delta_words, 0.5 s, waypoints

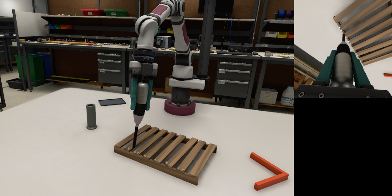R -14 235 637, -5 98 -21, 93 12 33, 36. Camera 428, 1 31 95, 100 -3 0

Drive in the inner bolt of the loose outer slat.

R left 29 down 1 tipaway 1 cw 1 tipright 7 close 10
